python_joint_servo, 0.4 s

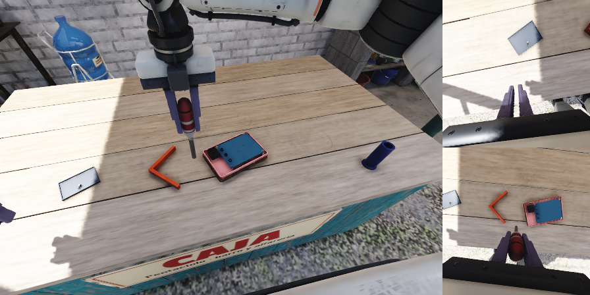R joints 107 9 -96 78 -73 90 68, 481 -2 257, 1 -1 -100, -1 -100 1, 30. L joints 101 81 -107 104 -90 83 23, 400 449 128, 0 0 -100, 0 -100 0, 11. Torso joints 352. Base. Camera 146 -14 557, 64 -13 -76, -20 -98 0
right.servo_j([1.874, 0.164, -1.680, 1.356, -1.276, 1.577, 1.183])
right.gripper.move(0.030)
left.servo_j([1.760, 1.408, -1.874, 1.809, -1.568, 1.450, 0.399])
left.gripper.move(0.011)
torso.move(0.352)
base.move(0.000, 0.000, 0.000)

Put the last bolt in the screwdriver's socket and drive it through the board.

right.servo_j([1.888, 0.284, -1.689, 1.457, -1.272, 1.580, 1.252])
right.gripper.move(0.001)
left.servo_j([1.782, 1.252, -1.919, 1.735, -1.525, 1.414, 0.382])
base.move(0.000, 0.000, -0.166)
